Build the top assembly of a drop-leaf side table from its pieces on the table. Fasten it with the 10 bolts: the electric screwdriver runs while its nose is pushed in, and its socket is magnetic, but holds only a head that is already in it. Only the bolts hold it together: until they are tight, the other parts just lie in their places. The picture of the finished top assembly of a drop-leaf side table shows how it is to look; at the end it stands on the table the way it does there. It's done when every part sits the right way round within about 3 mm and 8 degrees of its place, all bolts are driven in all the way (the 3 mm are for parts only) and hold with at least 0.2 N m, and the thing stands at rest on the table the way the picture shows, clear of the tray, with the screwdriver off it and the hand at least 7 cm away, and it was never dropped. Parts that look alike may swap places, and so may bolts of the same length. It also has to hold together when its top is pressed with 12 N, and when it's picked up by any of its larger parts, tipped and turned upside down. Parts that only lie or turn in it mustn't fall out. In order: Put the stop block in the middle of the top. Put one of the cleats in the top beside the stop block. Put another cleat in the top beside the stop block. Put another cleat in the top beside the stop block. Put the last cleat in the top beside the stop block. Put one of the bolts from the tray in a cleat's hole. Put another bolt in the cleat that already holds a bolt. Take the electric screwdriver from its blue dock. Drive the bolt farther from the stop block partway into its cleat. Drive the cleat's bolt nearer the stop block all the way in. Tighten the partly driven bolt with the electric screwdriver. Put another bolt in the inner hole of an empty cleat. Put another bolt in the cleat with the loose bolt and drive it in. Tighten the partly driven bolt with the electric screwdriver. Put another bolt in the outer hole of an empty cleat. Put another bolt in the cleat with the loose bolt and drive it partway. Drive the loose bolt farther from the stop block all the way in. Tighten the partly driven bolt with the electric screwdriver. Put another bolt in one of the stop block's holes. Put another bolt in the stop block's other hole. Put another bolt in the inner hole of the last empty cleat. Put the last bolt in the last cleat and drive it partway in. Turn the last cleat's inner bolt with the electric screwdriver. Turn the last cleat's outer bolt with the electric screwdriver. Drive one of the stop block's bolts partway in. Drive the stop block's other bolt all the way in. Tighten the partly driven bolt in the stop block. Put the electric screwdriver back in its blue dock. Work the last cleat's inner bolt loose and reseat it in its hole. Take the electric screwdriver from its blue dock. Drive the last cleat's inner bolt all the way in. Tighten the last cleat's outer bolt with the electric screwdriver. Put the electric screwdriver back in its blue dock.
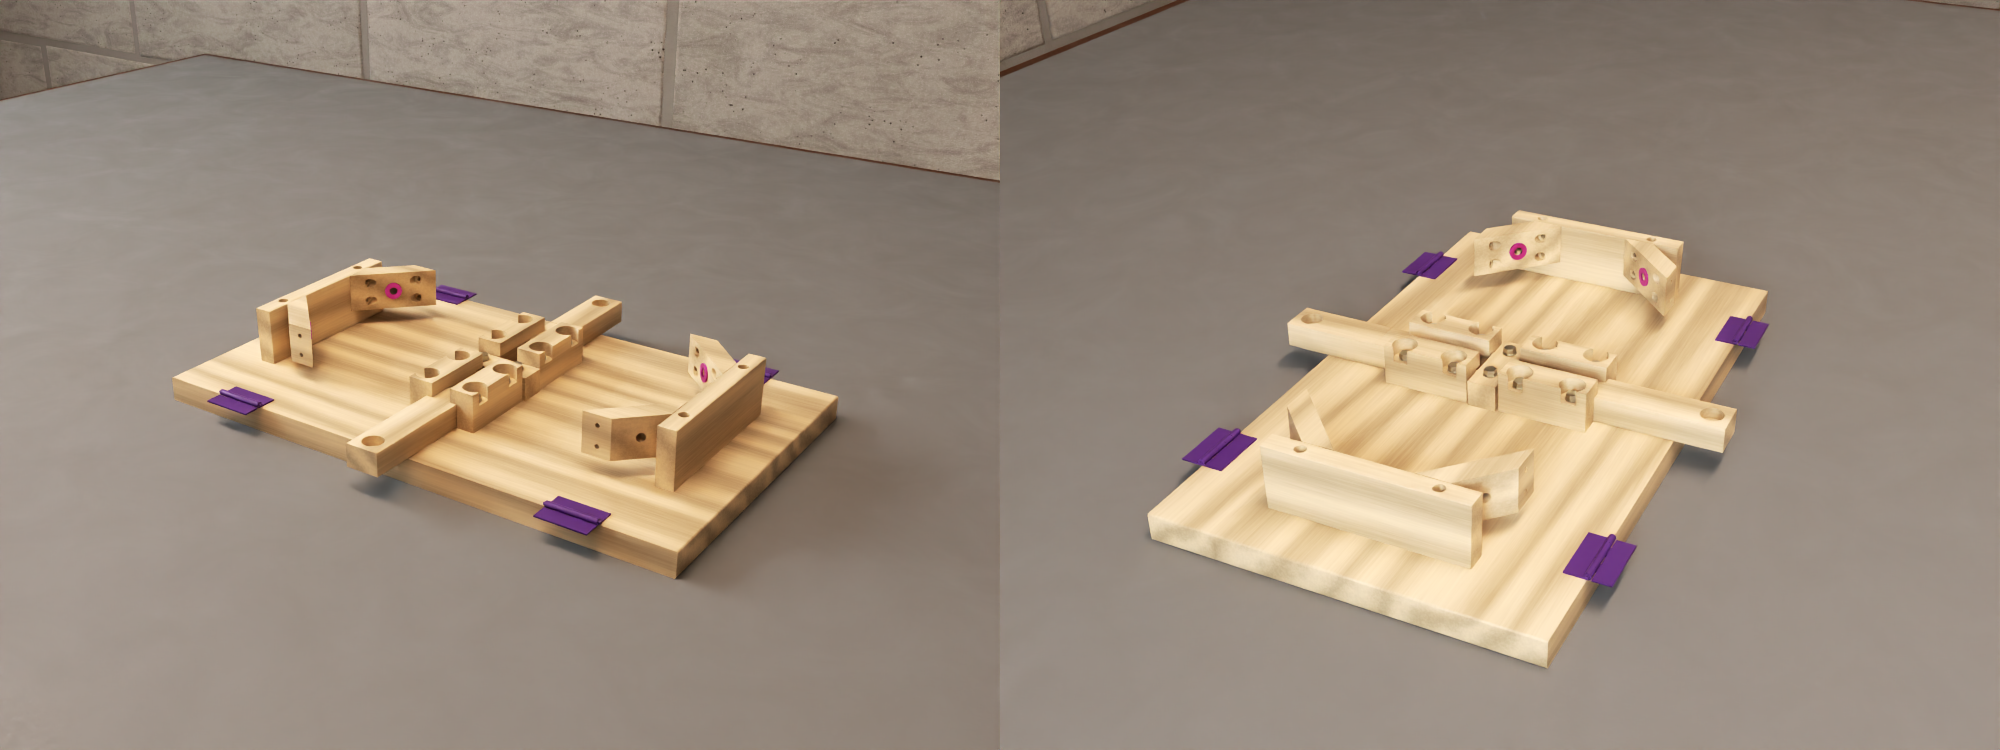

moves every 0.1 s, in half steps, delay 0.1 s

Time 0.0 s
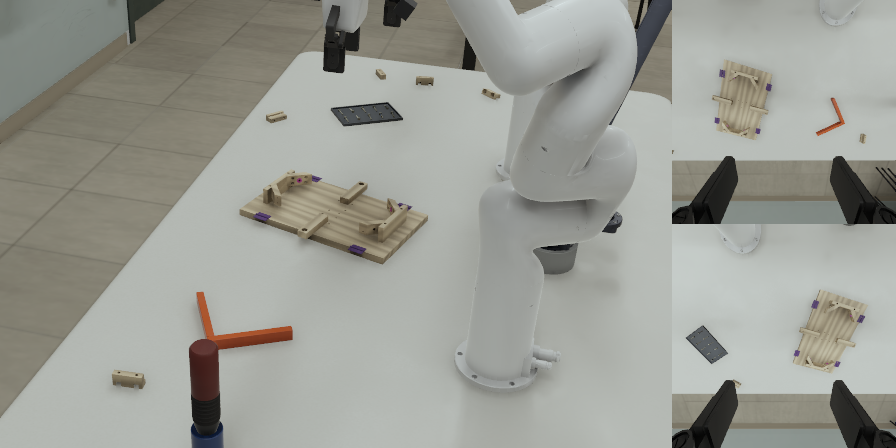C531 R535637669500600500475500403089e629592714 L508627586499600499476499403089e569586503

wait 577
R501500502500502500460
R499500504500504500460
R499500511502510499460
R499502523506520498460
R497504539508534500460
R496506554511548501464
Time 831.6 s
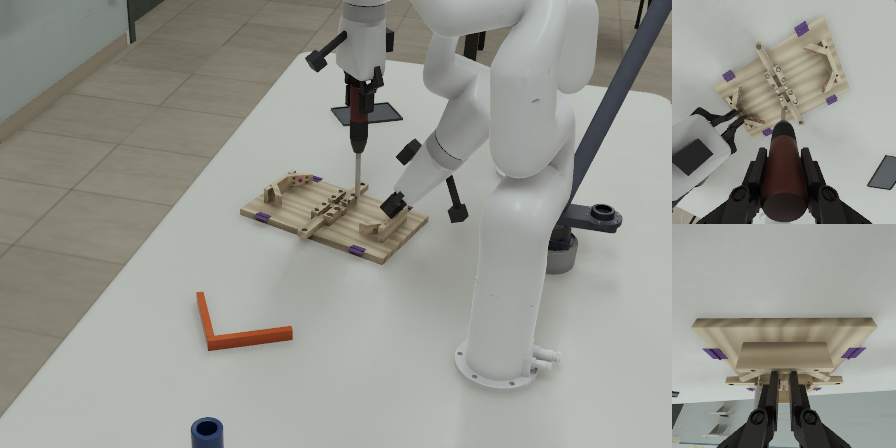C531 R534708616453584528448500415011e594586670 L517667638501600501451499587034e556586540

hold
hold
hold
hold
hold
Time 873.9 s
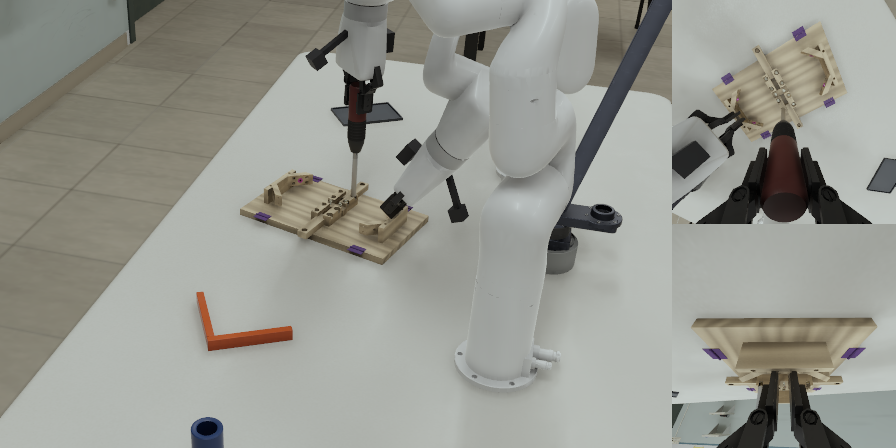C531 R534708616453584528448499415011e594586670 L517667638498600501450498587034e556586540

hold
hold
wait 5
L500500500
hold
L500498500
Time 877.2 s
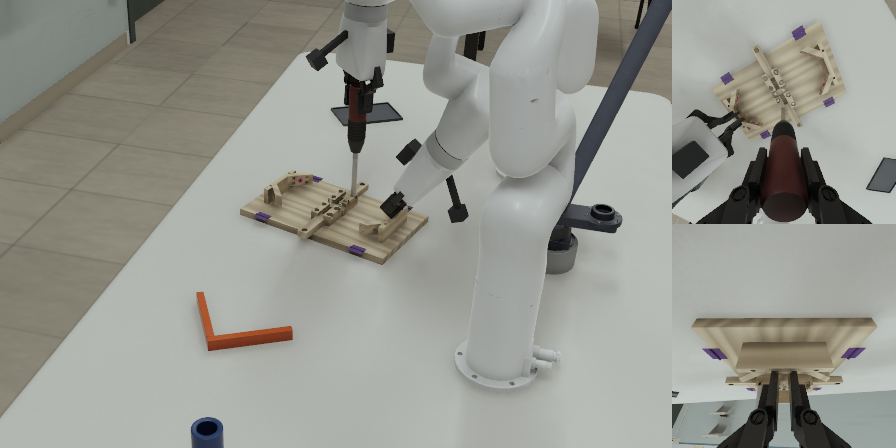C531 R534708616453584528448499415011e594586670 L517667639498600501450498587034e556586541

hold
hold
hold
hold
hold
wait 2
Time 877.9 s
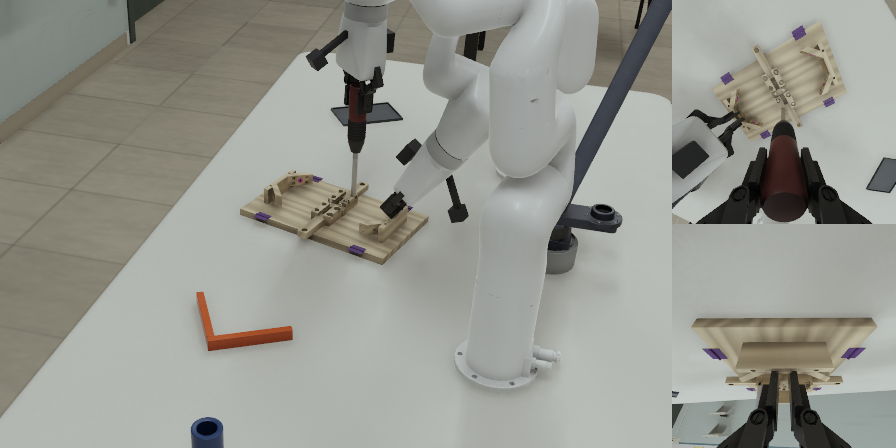C531 R534708616453584528448499415011e594586670 L517667639498600501450498587034e556586541

hold
hold
hold
hold
hold
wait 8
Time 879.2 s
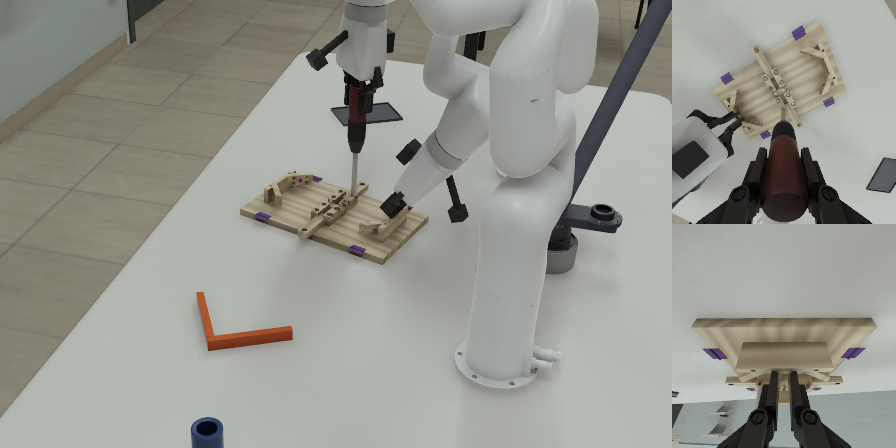C531 R534708616453584528448499415011e594586670 L517667639498600501450498587034e556586541

hold
hold
hold
hold
hold
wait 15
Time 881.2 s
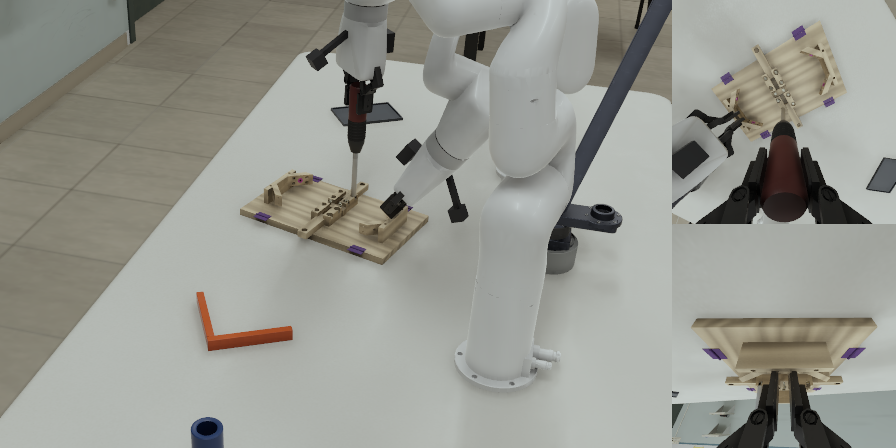C531 R534708616453584528448499415011e594586670 L517667639498600501450498587034e556586541

hold
hold
hold
hold
hold
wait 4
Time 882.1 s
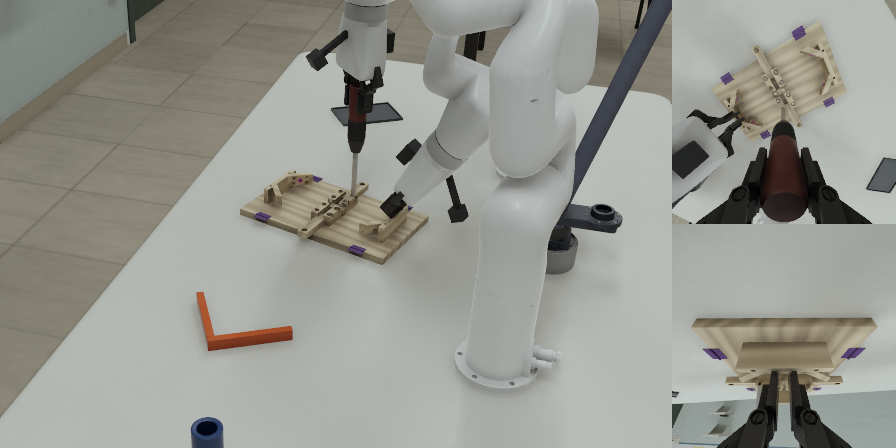C531 R534708616453584528448499415011e594586670 L517667639498600501450498587034e556586541

hold
hold
hold
hold
hold
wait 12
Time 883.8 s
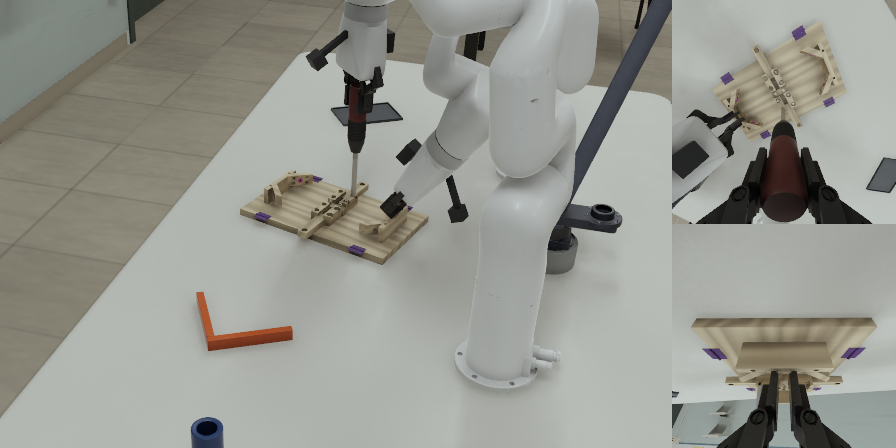C531 R534708616453584528448499415011e594586670 L517667639498600501450498587034e556586541

hold
hold
hold
hold
hold
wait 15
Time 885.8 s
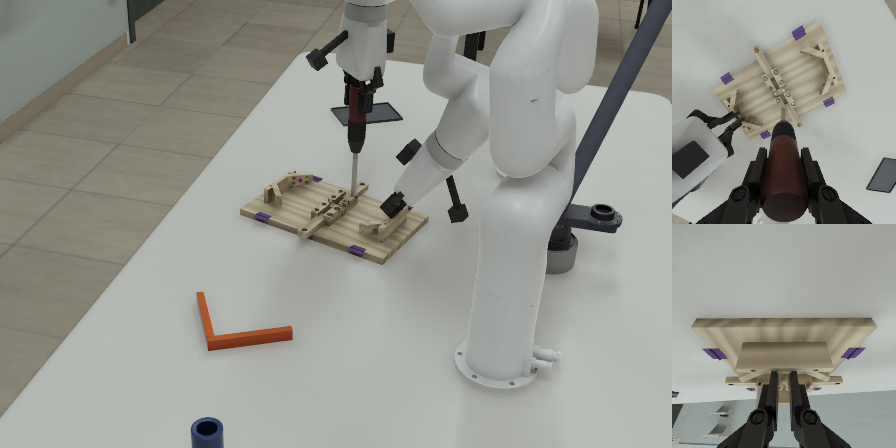C531 R534708616453584528448499415011e594586670 L517667639498600501450498587034e556586541

hold
L500500500
L500502500
L501506497
L501510497
L501514497
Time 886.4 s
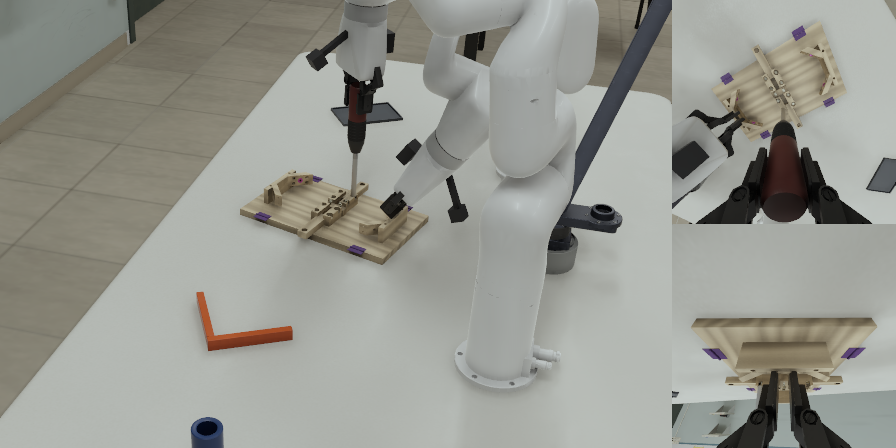C531 R534708616453584528448499415011e594586670 L517667638497600501450498587034e556586540

L501516497
L503516495
hold
hold
L501512497
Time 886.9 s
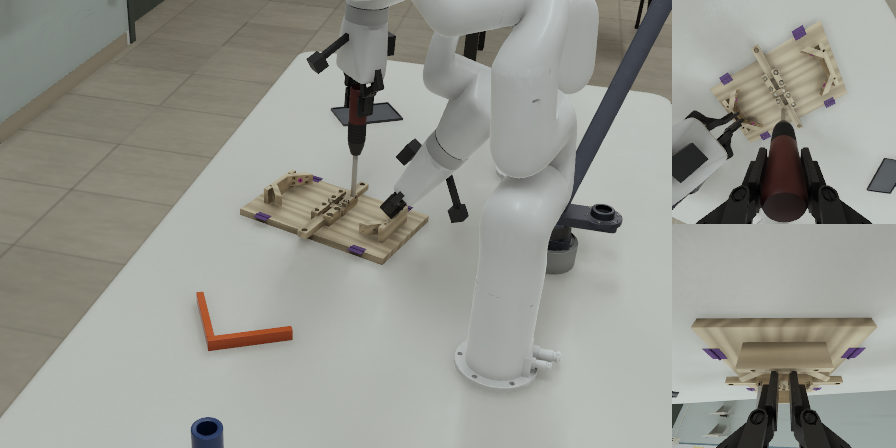C531 R534708616453584528448499415011e594586670 L517668638497600501450497587034e557586540

hold
hold
hold
hold
hold
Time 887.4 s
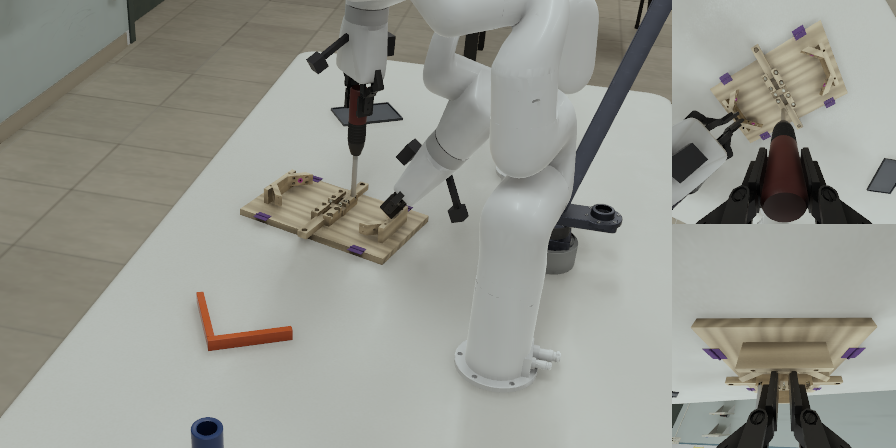C531 R534708616453584528448499415011e594586670 L517668638497600501450497587034e557586540

hold
hold
L501512497
hold
L501512497
